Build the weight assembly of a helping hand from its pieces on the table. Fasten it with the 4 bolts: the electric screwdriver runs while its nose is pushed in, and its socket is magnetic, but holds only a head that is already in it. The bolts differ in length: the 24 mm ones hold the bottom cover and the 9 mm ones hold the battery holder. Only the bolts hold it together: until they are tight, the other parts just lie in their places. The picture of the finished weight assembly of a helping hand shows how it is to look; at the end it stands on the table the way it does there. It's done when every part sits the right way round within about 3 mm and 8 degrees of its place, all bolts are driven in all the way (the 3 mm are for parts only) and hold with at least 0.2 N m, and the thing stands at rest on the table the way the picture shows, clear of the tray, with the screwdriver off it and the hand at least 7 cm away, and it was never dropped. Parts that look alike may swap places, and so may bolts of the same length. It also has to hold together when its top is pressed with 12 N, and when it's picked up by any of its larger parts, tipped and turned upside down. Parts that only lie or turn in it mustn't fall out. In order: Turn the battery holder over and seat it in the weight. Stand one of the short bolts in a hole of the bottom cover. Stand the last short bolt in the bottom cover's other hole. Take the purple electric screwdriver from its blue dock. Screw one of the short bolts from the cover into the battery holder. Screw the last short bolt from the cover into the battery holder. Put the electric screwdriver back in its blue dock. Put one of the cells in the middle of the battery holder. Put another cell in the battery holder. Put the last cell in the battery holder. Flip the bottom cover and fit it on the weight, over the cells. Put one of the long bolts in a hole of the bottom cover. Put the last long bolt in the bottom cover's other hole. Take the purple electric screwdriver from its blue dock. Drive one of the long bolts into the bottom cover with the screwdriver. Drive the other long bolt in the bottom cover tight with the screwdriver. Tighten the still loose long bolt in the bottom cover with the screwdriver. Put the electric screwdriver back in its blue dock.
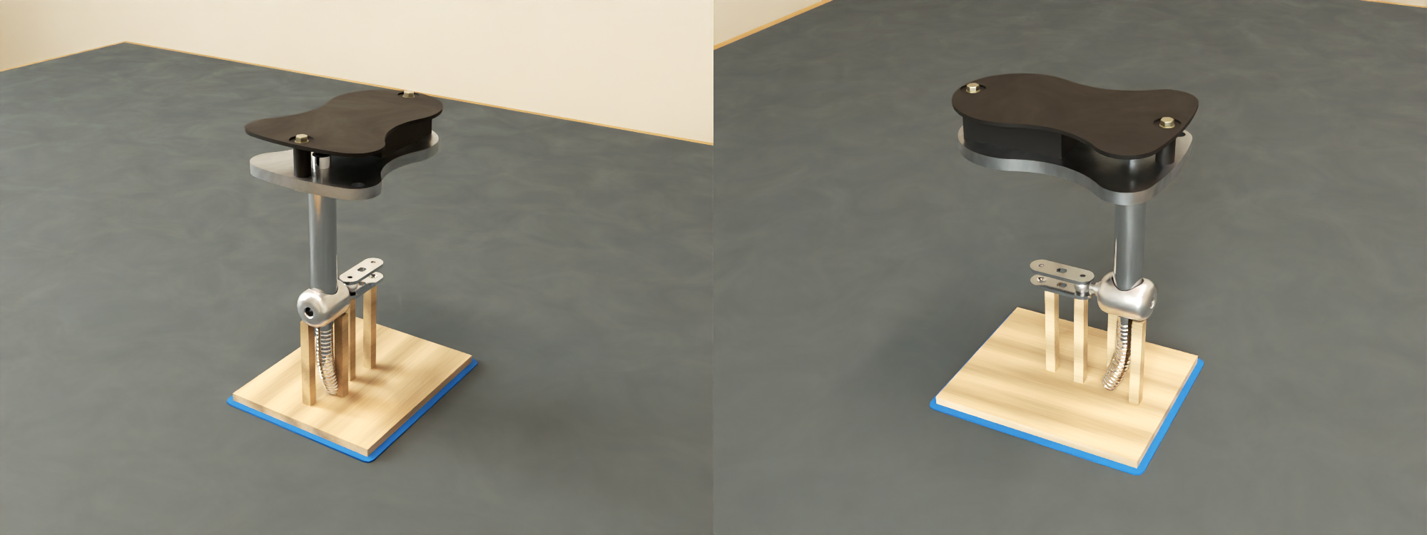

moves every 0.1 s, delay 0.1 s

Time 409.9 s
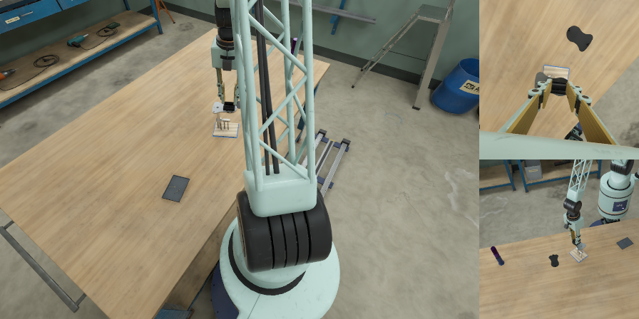C554 R483656448496600499599504490041e496471387

R501502500
R501501500
R501501500
R501501500500500499500
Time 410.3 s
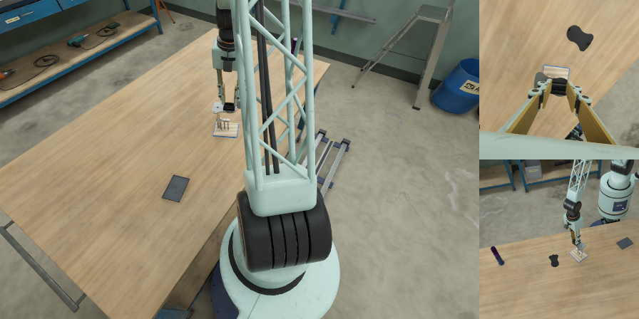C554 R483657448496600499599504490041e497472388

R500501500500500498500
R500502500500500498500
R500502500500500498500
R500502500
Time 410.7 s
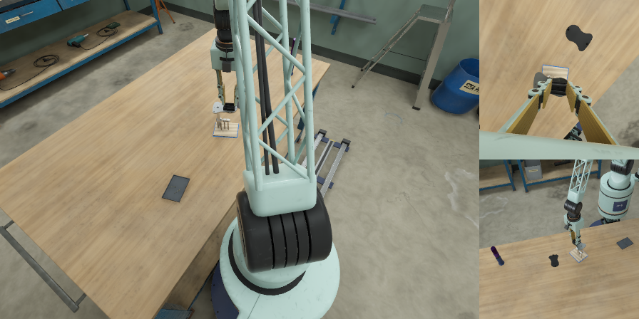C554 R483658448498600499599502490041e495472388

R500503500
hold
R501503500
hold
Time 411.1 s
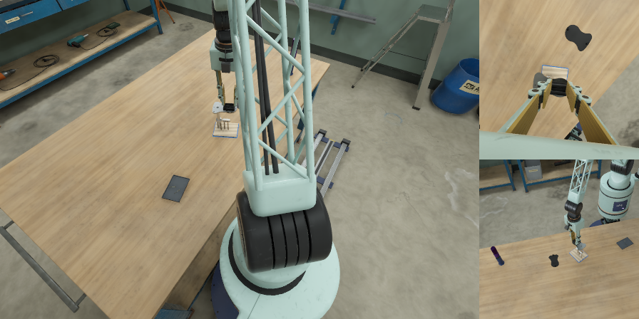C554 R483658448499600499599501489041e495473388

R500502500500499499500
hold
hold
hold
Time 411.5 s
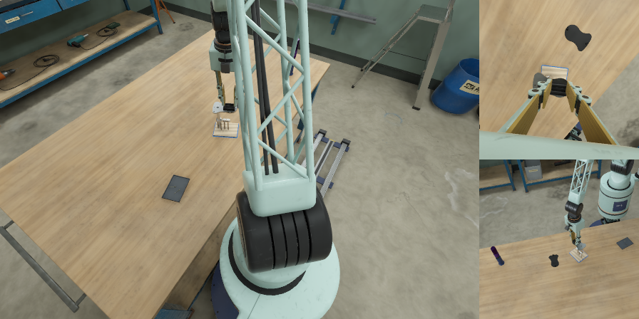C554 R483658448500600499599500489041e494473389

hold
R501501500500499500514
R501501500500499500509
hold
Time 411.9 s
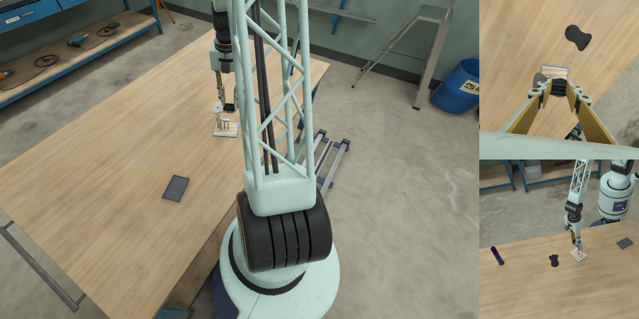C554 R483658448499600499599501489041e494473389

hold
hold
hold
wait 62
R500495500
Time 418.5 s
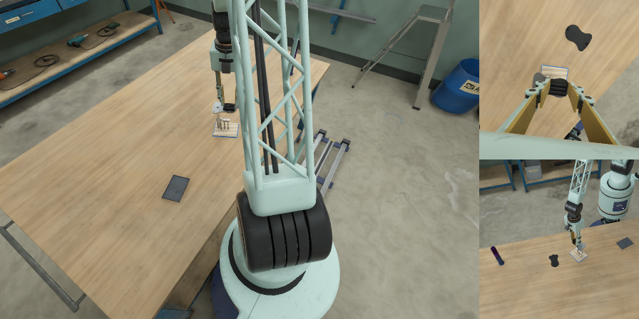C554 R483659448499600499600500490050e495473389

R501488502500501500540
R504483508500503500540
R507483516500505500540
R511491526500507500540
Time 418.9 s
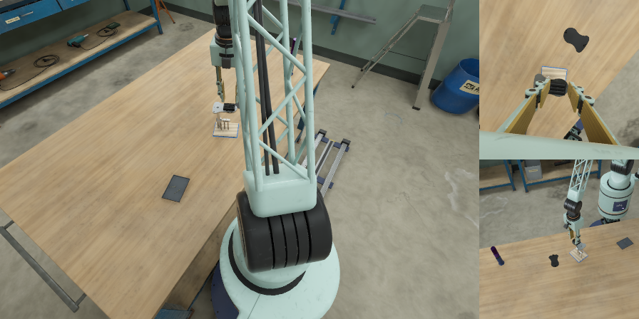C554 R484654450499600500599501488055e495471387

R514500535500509500540
R516513541500510500540
R517522542500510500533
R517529541501510500500
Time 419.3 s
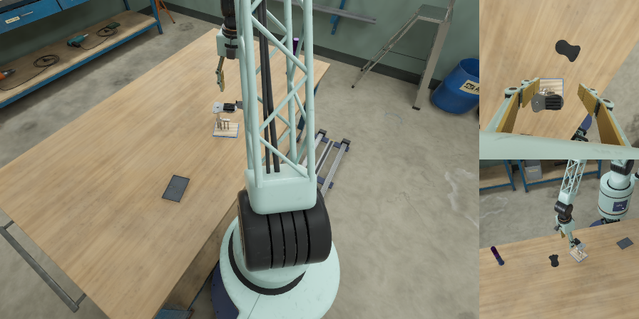C554 R490655465499600498597501475113e499475392

R516533540501511499500
R515536537502511499500
R513539533502510499500
R511540528503510500500
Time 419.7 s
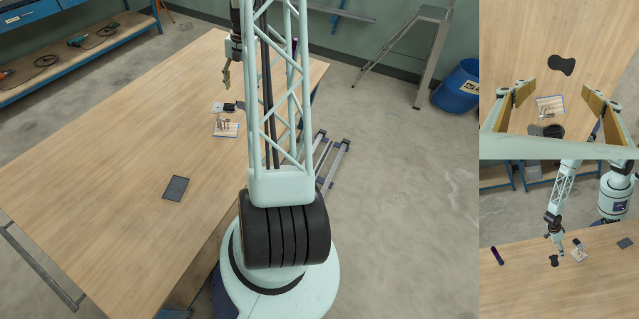C554 R496669481499600497592500460124e503490407

R509540524503510500500
R507535518503508500500
R504528512503506499500
R502517506
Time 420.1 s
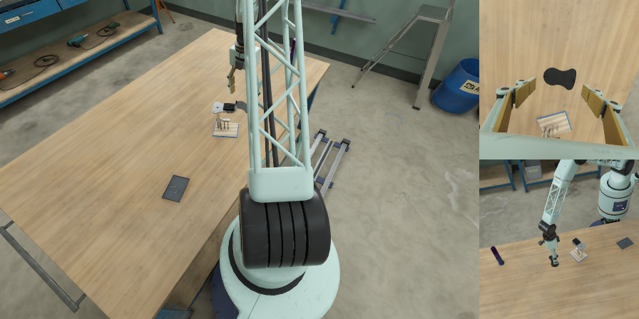C554 R500684490499600497586500448124e505505419

R500507502
R500501500501500500500
hold
hold
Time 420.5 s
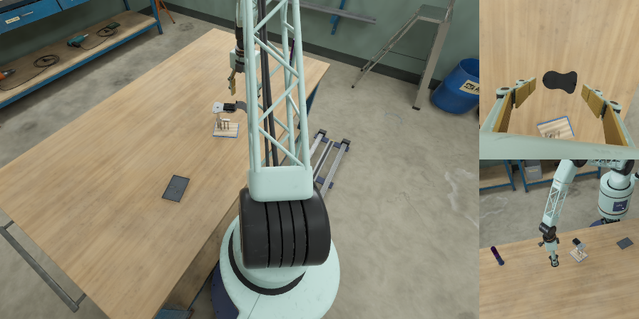C554 R500687491499600499585500447124e505508421

hold
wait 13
R500502500
R500506500
R500510499
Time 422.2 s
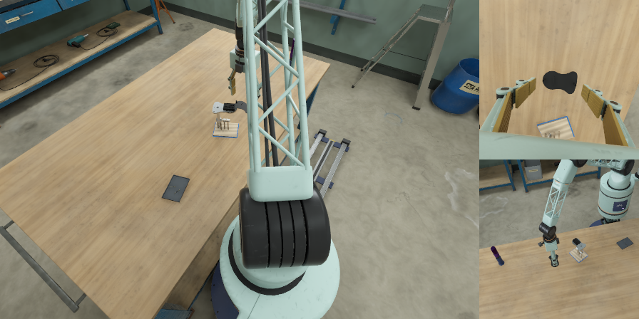C554 R500687491499600499585500447124e505508421

R501514500
R500515500
R500515500
R500513500501500500500
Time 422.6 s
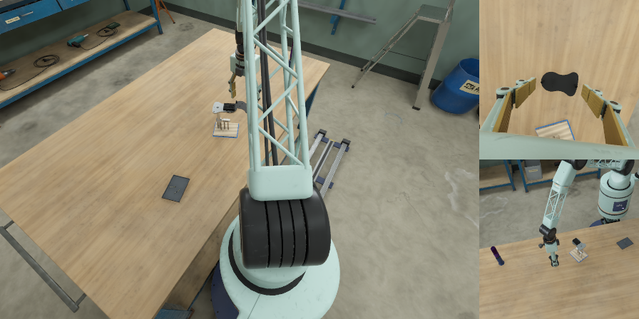C554 R500692491499600499585500447124e505512423

R501512500
R500510500
R500507499
R500504500
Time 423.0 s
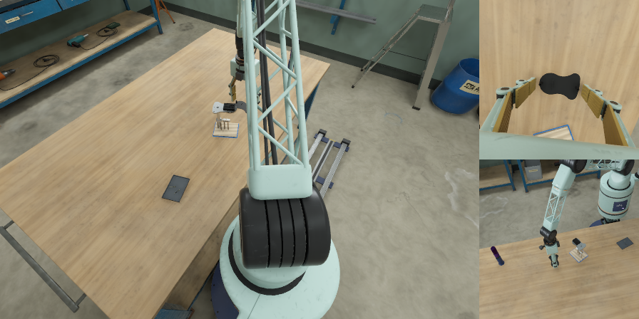C554 R501697491499600499585500447124e505515426

hold
hold
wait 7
R500500500500500500474
hold
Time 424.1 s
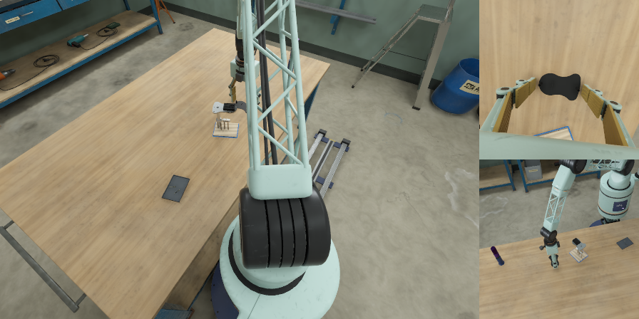C554 R501698491499600500585501447124e505516426

hold
hold
hold
hold
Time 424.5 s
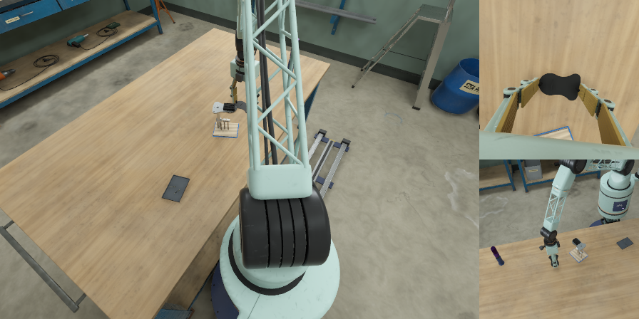C554 R501698491499600500585501447108e505516426

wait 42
R500499500
R500493500
R500484499500501500500
R498472498500503500500
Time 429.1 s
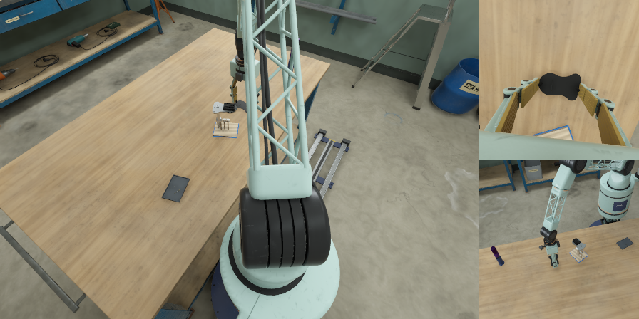C554 R501697491499600500585501447108e505515425

R497464497499504500500
R497457493499506500500
R497454489499508500500
R494452484499510500500
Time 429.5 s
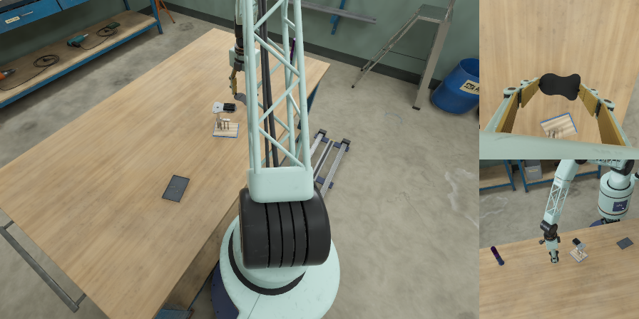C554 R500681489499600501581501441108e505504418

R492453480498510500500
R490456475498510500500
R489459470498510500500
R487464465498510500500
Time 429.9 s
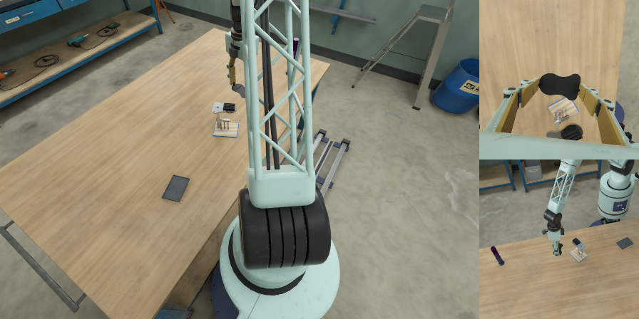C554 R496662480499600502571502430108e503488406

R486467461497510500500
R483473457497510500500
R481480454497510500500
R481491455498509500500
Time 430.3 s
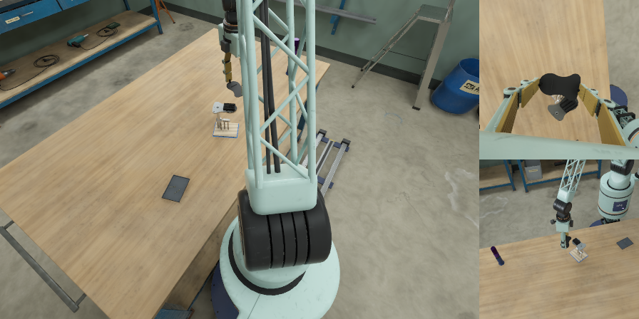C554 R490649464499600502560502420108e500474391

R484501459498509500500
R488512467497508501500
R491519477497506501500
R495521488498503501500
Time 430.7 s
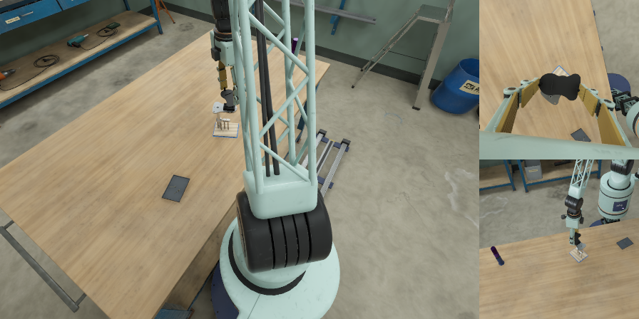C554 R484650448500600501549501413108e496467382

R498519494499502501500
R500513498
R501509500
R500505500
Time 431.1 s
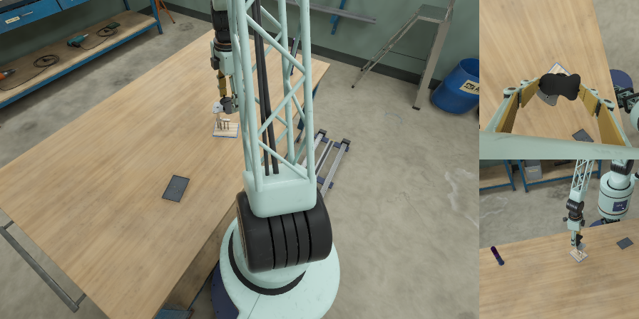C554 R483657446499600500547500412108e494471386

R500503500
hold
R500501500
hold
hold
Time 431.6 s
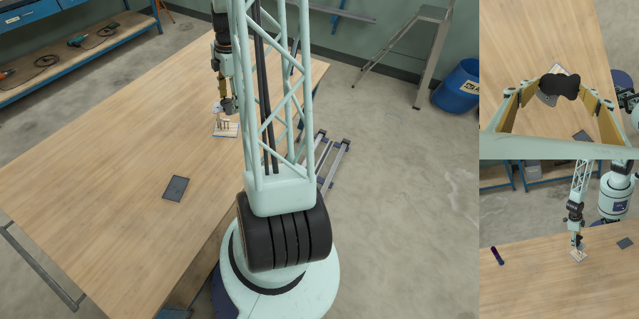C554 R483658446499600500547501412108e494472387

hold
R500500500500500500522
hold
hold
hold
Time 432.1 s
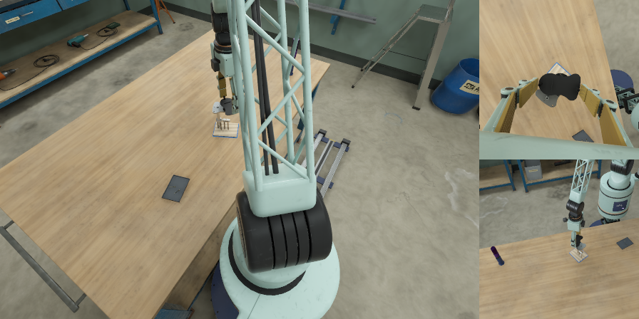C554 R483658446499600500547501412122e494472387

hold
hold
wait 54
R500501500499500501500
R501502500497500505500
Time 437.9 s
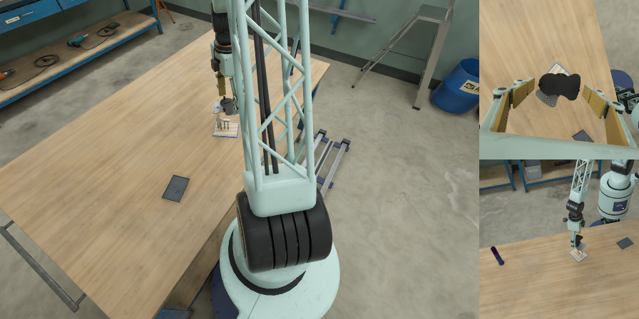C554 R483658446499600500547501412130e494472387

R503503501495500509500
R505503501492500514500
R503504501491500517500
R503505501491500519500
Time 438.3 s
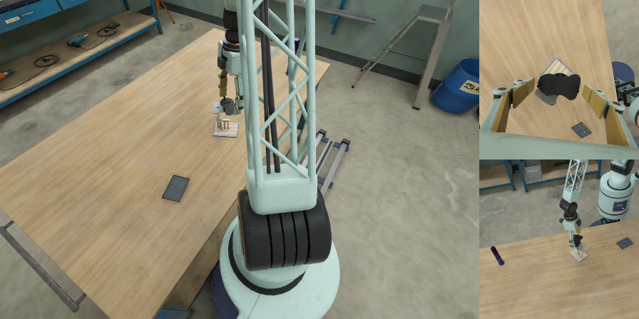C554 R484659446486599492547500412130e501474391

R502504501490500519500
R501504501490500520500
R500504501490500520500
R501504500490500520500
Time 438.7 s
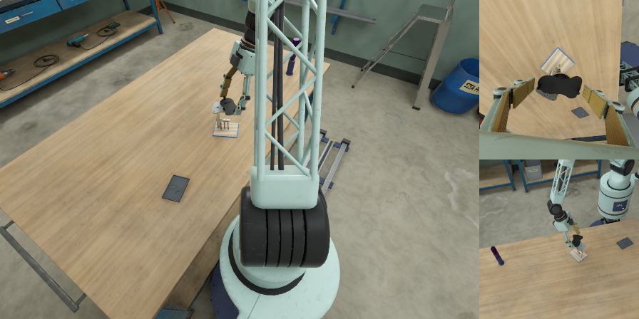C554 R485661447462590479548499412130e514483401

R501504500490501520500
R500505500490501520500
R500504500490501520500
R500504500490500520500
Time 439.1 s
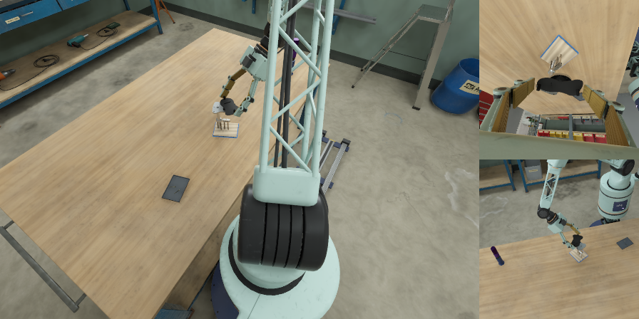C554 R485663447441574468548500412130e526496412

R500503499490501520500
R499503499490501521500
R499503499490501521500
R500503500489501520500
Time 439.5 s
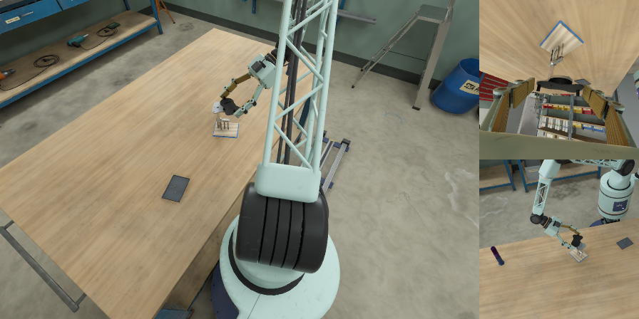C554 R485664447425552459548500412130e537514423

R500502500489501520500
R499502499489501520500
R499503499490501520500
R499502499490501519500
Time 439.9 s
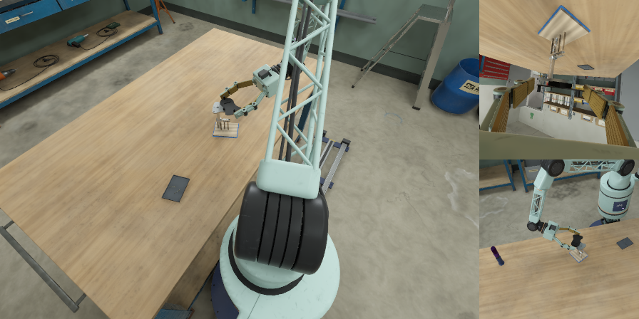C554 R485664447415525454548499412130e544535432

R500501499491501517500
R499501499493500514500
R500500499495501510500
hold
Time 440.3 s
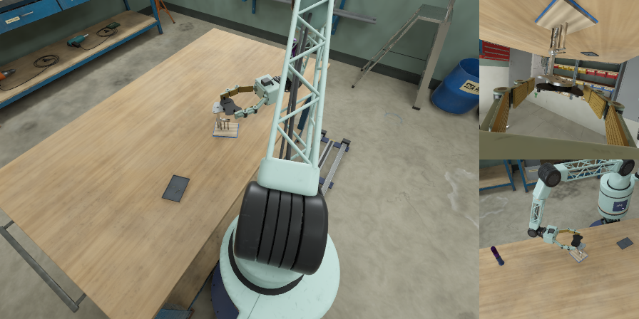C554 R485665447412503452548500412130e548553438

R500500499
hold
R500501500500500500474
hold
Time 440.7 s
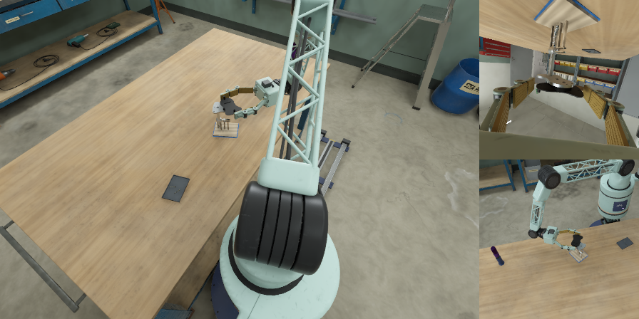C554 R485665447412500453547500412130e548557439

hold
hold
hold
hold
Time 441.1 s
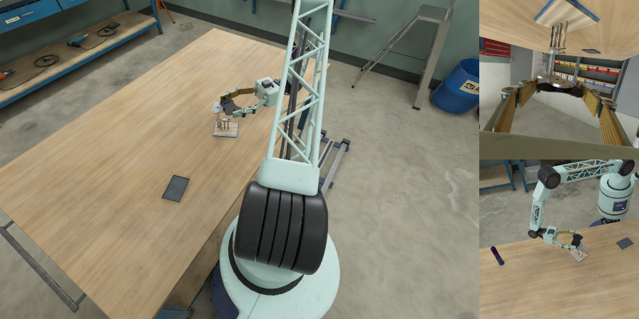C554 R485665447412500453547500412113e548557439

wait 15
R500495500498500500500
R500488501496500498500
R500480500491500495500
R499473499485500492500
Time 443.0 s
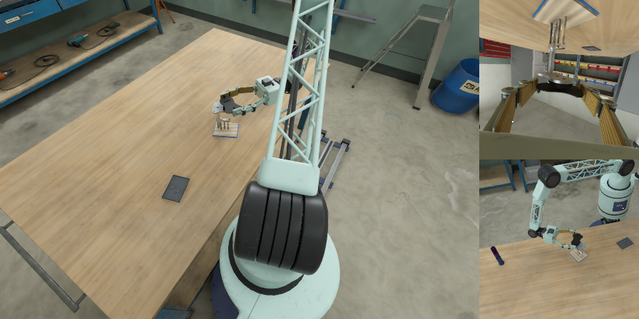C554 R485662447412500453547495412113e548555438

R499469500478500489500
R501467500473499486500
R501469500470499485500
R500472500468500484500
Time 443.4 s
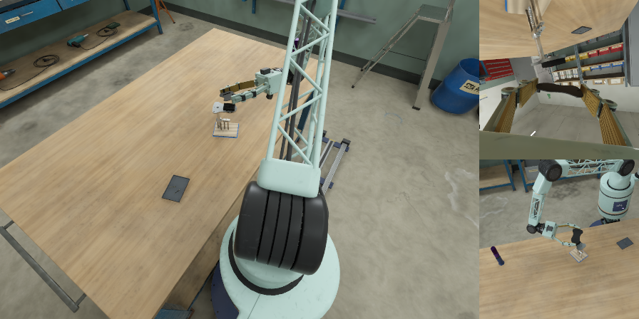C554 R485650447412501453542458420113e548544435

R500477500468500484500
R500480500467500484500
R500484500467500484500
R500487500468500484500
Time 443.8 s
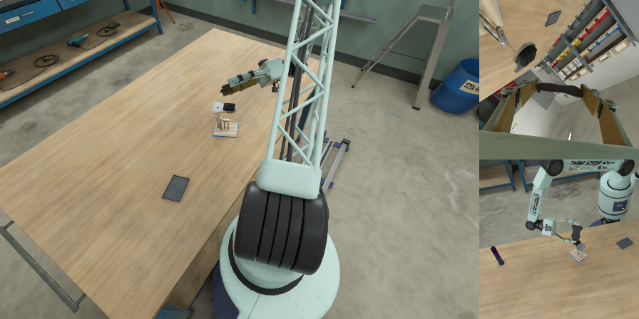C554 R485640446411501454526417450113e547535432

R501489500468500484500
R501491500468500484500
R500494500469500484500
R500496500470500485500
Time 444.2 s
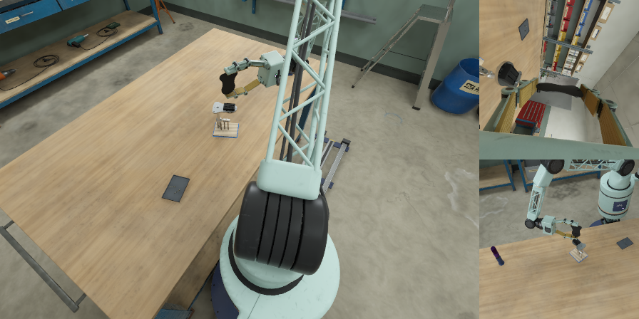C554 R485636446412501453503400494113e546532430

R500498500475500487500
R500499501480500490500
R499500500488500494500
R500500500495500497500
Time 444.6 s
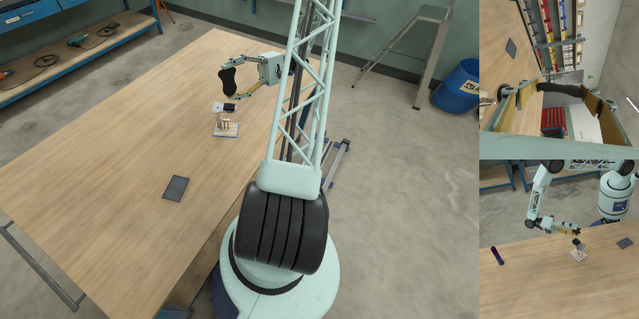C554 R485635446412500453485405528113e546531430

hold
hold
hold
hold
B500498500
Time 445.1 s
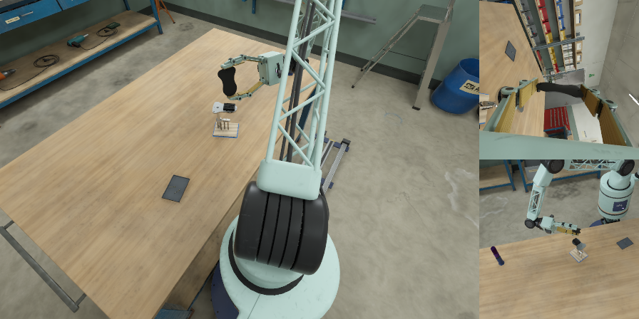C554 R485635446412501453484406529113e546531430

R500500500499500500500 B500490500
B500477500
B500463500
B500452500
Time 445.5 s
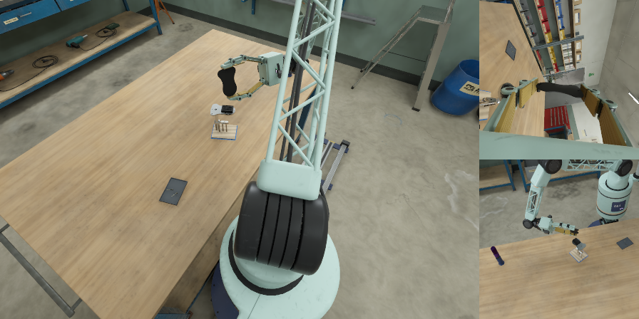C554 R485635446412500453484406530113e545531429

B500444500
B500440500
B500440500
R499500500 B500444500
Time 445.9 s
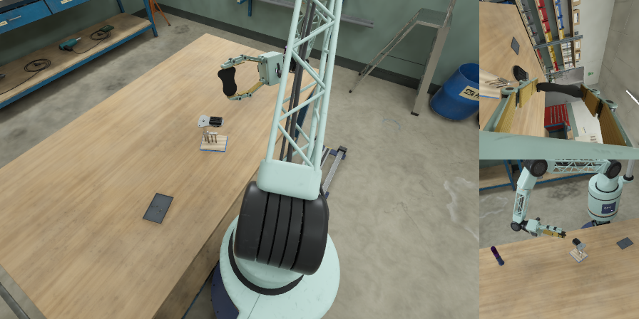C554 R485635446412500453484406530113e545531427

B500451500
B500462500
B500474500
B500488500
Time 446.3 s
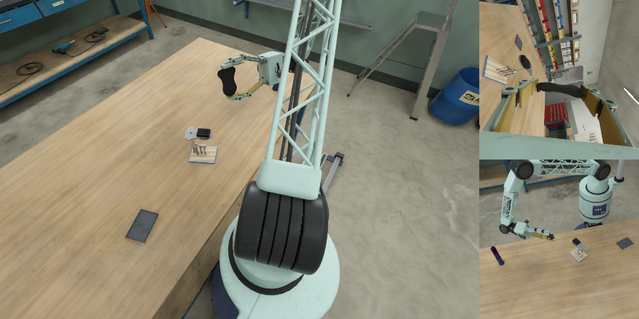C554 R485636446412500453483406530113e546531430

hold
hold
hold
hold
